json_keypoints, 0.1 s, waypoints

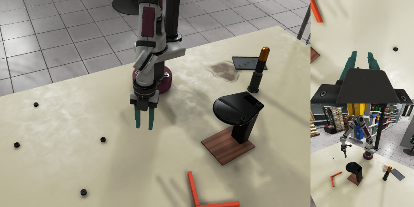R 318 -176 124, 4 -3 -100, -58 -81 0, 30. Camera 937 -445 871, -65 32 -69, 42 91 2
{"arm": {"points": [312.8, -172.3, 244.1, 332.3, -155.6, 124.2, 303.1, -196.0, 124.2]}}

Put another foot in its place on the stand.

{"arm": {"points": [294.1, -180.7, 229.9, 323.5, -178.1, 111.0, 285.7, -210.6, 111.3]}}
